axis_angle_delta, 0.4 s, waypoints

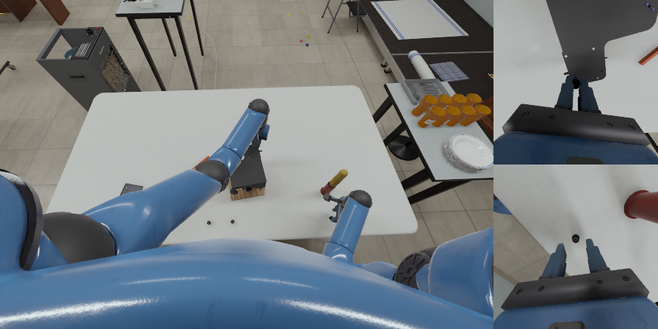R 349 -379 56, 0 0 -100, 98 -22 0, 39. L 608 9 205, 1 0 -100, 16 99 0, 15. Base. Camera 94 6 977, 46 4 -89, 9 -100 0

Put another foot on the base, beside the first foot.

right position: 0.0 0.0 -2.0; gripper: 2.9
left position: -0.3 0.0 -1.6; rotation: -0.40 -0.90 0.15 0.1; gripper: 0.0
base: 0.0 0.0 0.0
